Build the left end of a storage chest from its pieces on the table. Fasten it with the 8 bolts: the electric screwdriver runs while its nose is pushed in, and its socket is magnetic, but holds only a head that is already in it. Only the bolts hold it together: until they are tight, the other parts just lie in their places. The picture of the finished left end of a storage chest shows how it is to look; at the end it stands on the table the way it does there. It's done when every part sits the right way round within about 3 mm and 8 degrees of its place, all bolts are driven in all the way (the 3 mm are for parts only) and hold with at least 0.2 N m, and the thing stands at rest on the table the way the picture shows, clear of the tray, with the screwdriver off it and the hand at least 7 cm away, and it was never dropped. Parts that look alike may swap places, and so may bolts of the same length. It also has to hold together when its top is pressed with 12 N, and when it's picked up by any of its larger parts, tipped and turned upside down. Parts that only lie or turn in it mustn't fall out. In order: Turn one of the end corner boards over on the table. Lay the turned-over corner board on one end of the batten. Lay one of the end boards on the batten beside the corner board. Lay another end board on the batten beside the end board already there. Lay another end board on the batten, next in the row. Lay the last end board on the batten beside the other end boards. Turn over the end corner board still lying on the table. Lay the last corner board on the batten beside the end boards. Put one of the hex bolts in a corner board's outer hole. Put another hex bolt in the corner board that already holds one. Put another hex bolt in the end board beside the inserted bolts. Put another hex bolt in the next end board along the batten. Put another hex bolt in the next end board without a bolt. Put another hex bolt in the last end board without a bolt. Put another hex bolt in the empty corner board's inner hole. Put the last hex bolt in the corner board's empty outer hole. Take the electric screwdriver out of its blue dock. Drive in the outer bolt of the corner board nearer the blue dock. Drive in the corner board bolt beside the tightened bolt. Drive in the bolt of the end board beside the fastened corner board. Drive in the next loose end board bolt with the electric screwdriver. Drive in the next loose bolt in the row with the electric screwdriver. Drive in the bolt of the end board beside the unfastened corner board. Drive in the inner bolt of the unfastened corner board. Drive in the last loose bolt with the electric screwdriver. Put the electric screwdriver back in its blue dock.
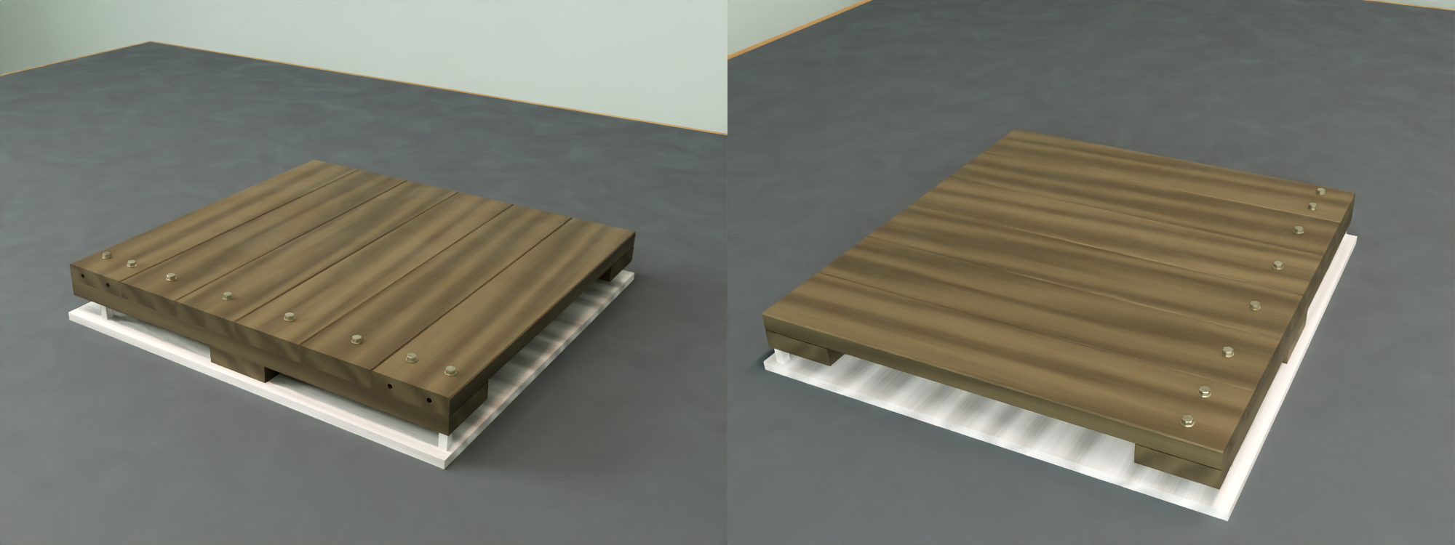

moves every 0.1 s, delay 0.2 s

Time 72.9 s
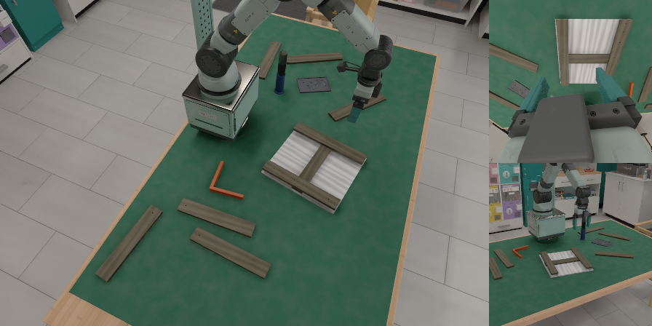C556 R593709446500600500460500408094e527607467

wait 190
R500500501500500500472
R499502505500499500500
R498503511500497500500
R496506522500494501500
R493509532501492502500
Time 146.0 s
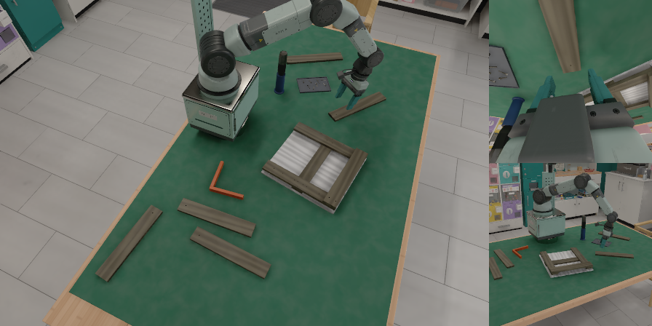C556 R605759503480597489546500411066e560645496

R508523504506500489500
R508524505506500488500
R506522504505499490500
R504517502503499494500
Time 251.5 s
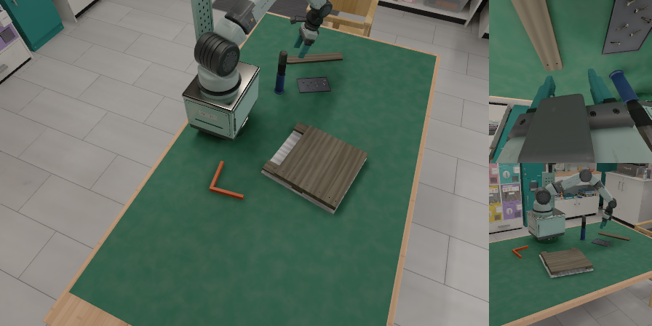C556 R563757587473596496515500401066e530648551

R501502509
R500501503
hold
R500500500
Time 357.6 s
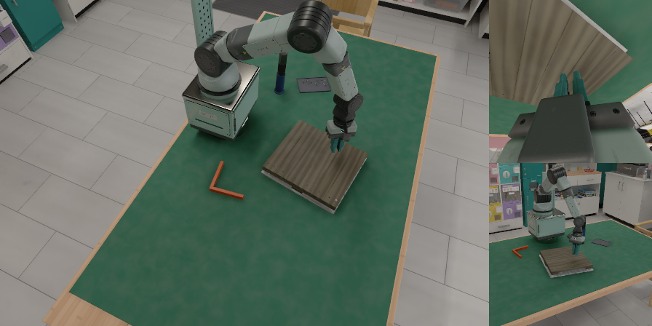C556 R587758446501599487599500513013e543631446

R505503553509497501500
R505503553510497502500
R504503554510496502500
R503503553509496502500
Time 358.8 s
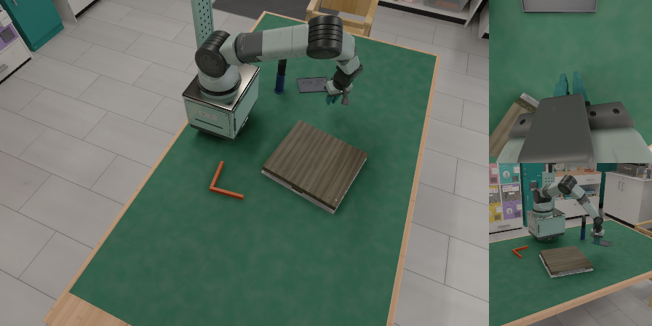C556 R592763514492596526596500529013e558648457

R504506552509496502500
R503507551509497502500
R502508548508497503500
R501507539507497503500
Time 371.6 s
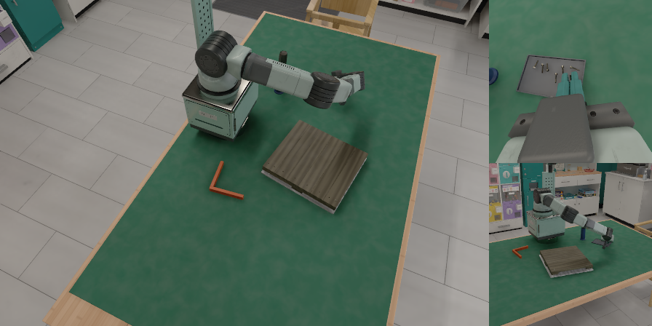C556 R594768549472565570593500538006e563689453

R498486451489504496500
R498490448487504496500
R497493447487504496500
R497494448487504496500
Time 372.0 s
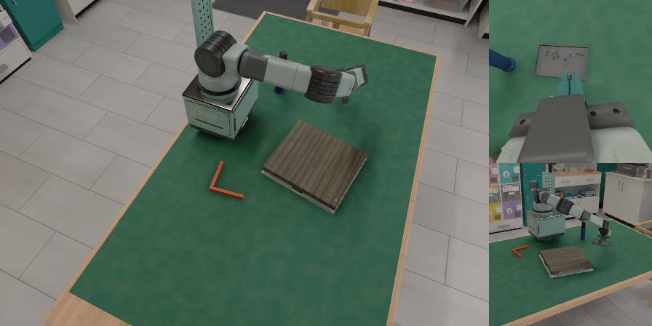C556 R593759528480577560595499533006e557672442

R497495448487503497500
R497495445487503497500
R496496444487504497500
R495496445487504496500
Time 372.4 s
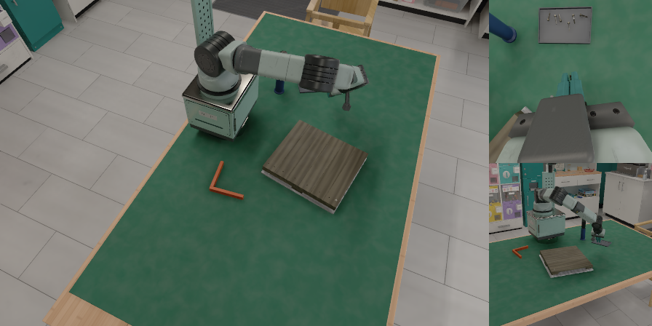C556 R592757509486587547596500528006e550656435

R495497446486504497500
R495497447486504497500e484474497
R494497446486504497500
R493497446487504498500
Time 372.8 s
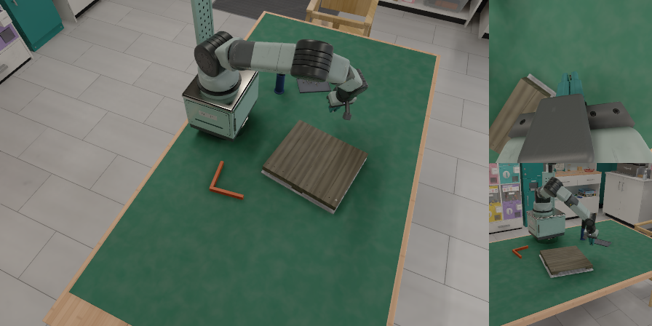C556 R589755483494596528598500521006e542644433

R493497446487504498500
R493498446486504498500
R493498447486504498500
R493498446486504498500
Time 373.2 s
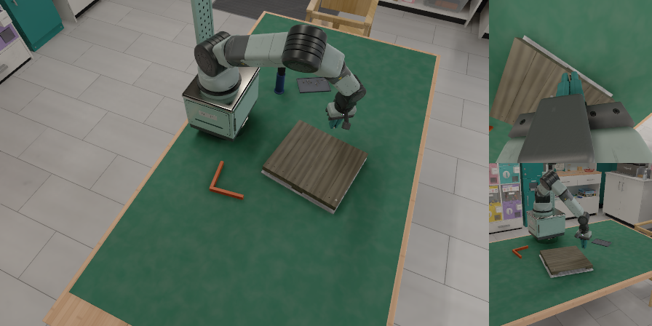C556 R587754462498599512599500516006e537635433

R493498445486505498500
R492498446486504499500
R491499446486504499500
R490501444486504499500
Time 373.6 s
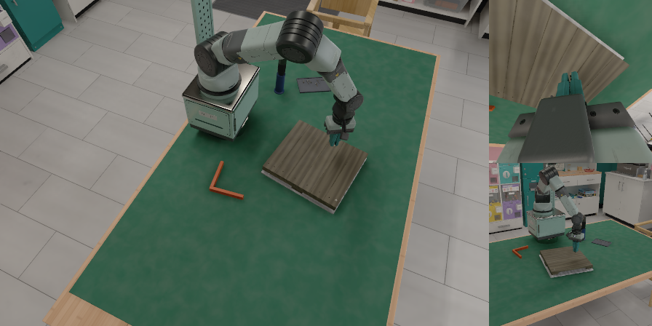C556 R584753439501600492600499510006e534630436

R490503446486504499500
R491505446486504500500e506505502
R492506450487504500500
R492508452488504500500
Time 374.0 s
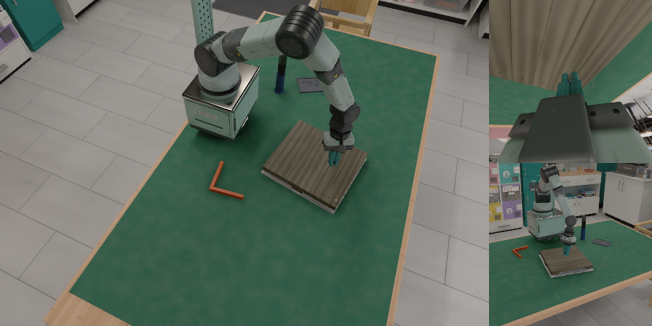C556 R580754416501596472600500504006e535629437

R495509467491502499500
R497511483495501500500
R499509496
R500505499
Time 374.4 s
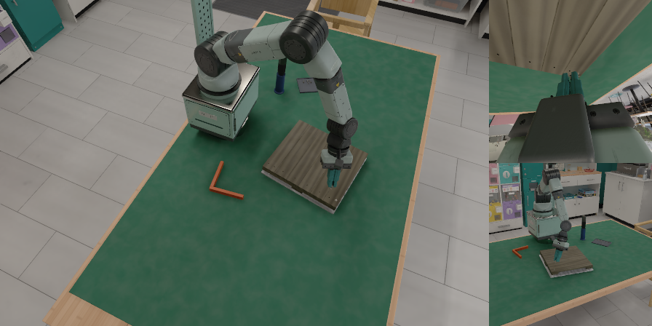C556 R577758399500591458600500499006e539634437

hold
hold
R500500501
hold
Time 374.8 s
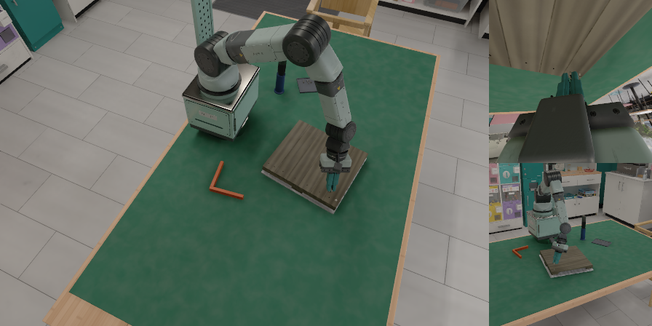C556 R577760399500591458600500499006e540635437

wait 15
R500501499
R499502497
R498503496
R499504496
R500504496
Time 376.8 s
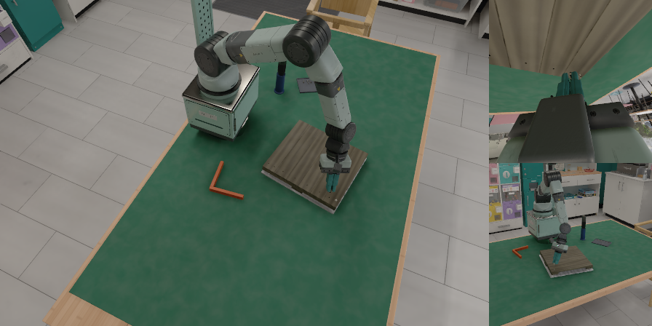C556 R576760398500591457600500499006e540636437

R500504496
R500504497
R500504499
R500503500
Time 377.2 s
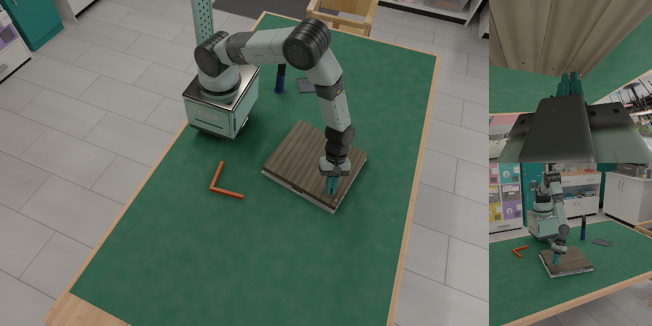C556 R576762396500591458600500499006e540637436

R500502500
R500502499
hold
R500501499
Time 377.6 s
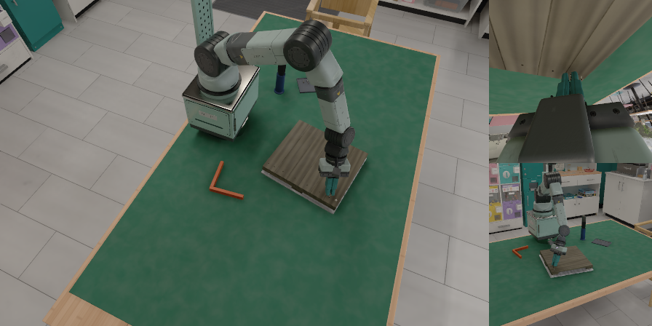C556 R576763396500591458600500499006e541638436

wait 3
R500501499
hold
R500501500
hold
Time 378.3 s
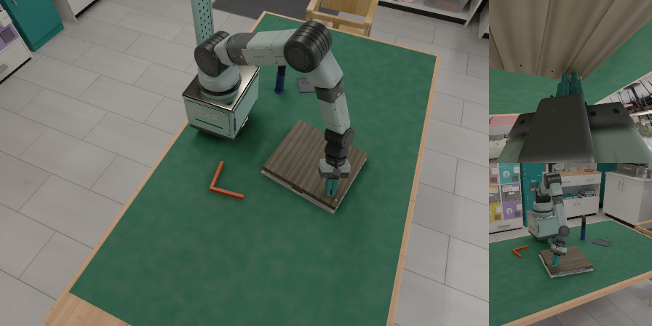C556 R576764395500591458600500499006e541638436

R499502501
hold
hold
R500501500
hold
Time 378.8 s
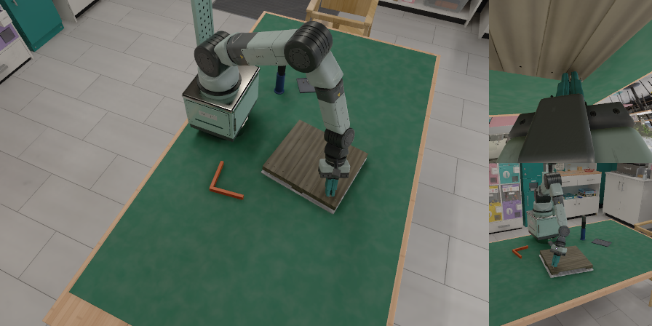C556 R576764396500590457600500499006e541639436

R500501500
hold
hold
hold
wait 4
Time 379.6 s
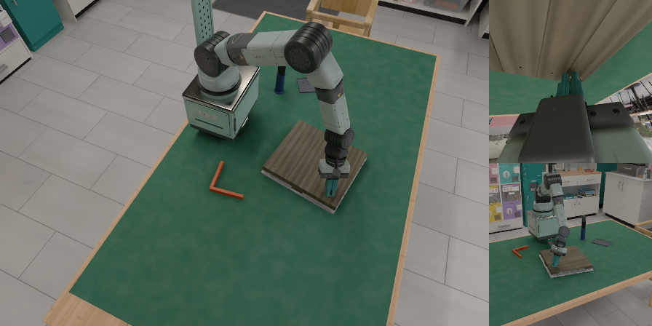C556 R576764396500591458600500499006e542639436

hold
hold
hold
R500500500500499500514
R500500500500499500507
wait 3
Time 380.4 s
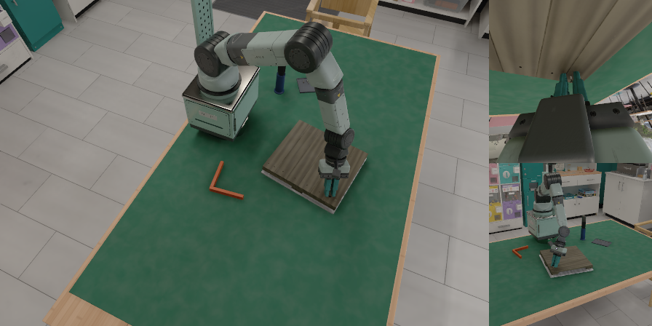C556 R576764396500591458600500500017e542639436

hold
hold
hold
hold
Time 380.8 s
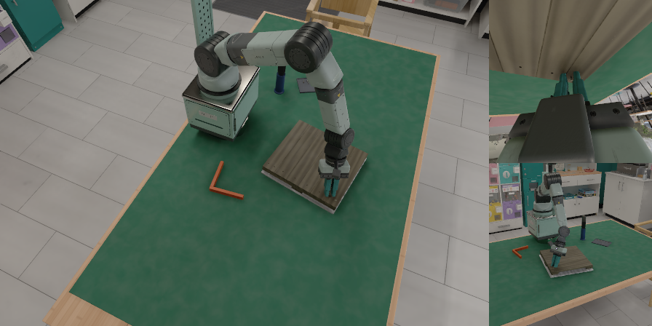C556 R576764396500591458600500500013e542639436

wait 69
R500496500
R500490501
R500486511501501500500
R500484525504501500500
R500487541507501500500e491483506
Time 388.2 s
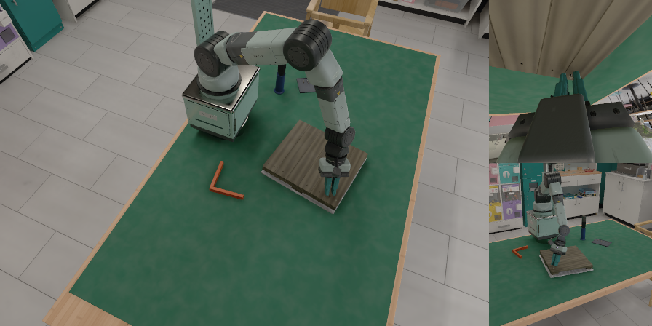C556 R576761397500591458600500500013e540636437

R499493550508501500500
R499498554509501500500
R500499556509501500500
R499499555510501500500
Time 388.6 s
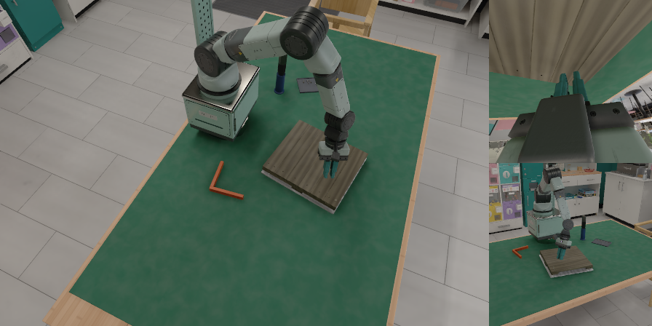C556 R576757417500595468600500498013e538630441

R498500555510500500500
R498500555510501500500
R498501555509501500500
R498501556509501500500
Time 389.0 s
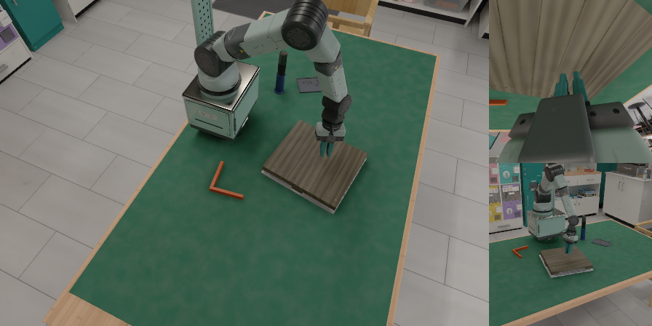C556 R575757440500598481600500497013e539627445

R498502554510501500500
R498503553510501500500
R498503554510501500500e507505506
R498503553509501500500
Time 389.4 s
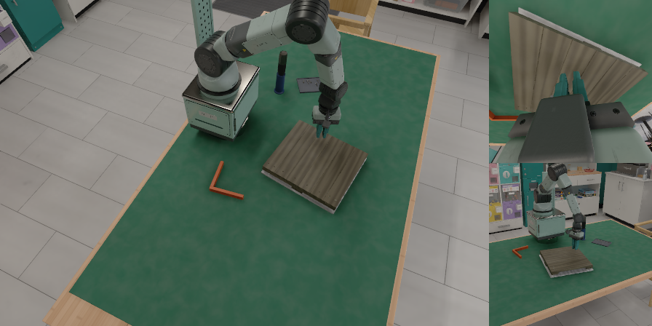C556 R575758463500600495600500496013e541627450

R498502555510500500500
R498502555510500499500
R498503554510501499500
R499505554509501500500
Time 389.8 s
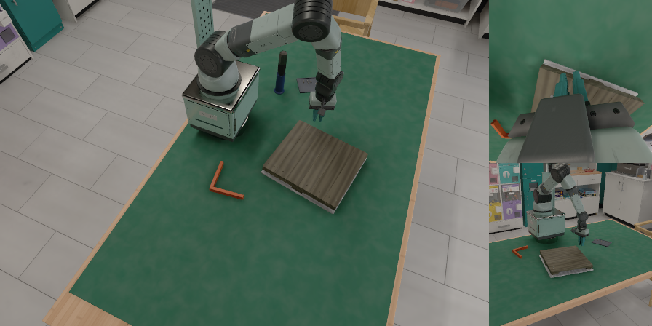C556 R574759489500600510600500495013e545628455

R498506554509501500500
R498505554509501499500
R497505553510501499500
R496505554510501499500
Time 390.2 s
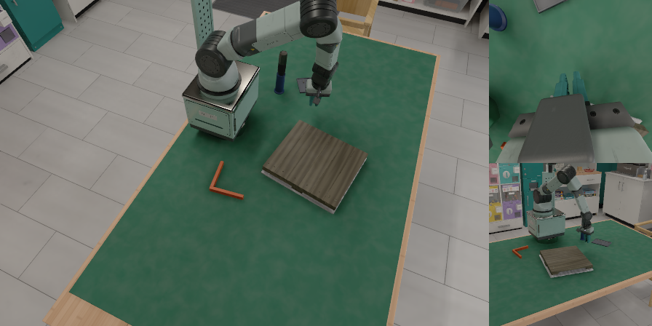C556 R573761509501598521600500494013e551632465

R496505553509501499500
R496506553509501499500
R497508554510501499500
R498508550509501499500
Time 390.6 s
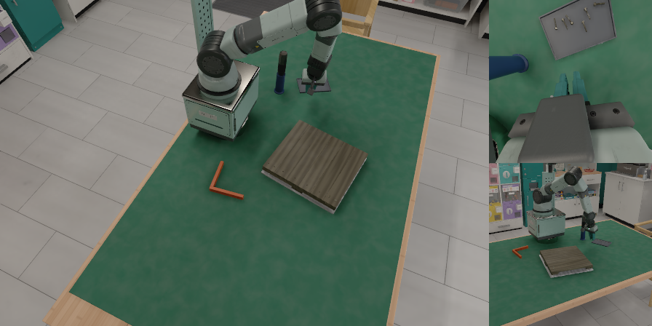C556 R571763533503594534600500492013e556635478

R497507546508501499500
R498505538507500499500
R498504525504500500500
R500502513502500500500
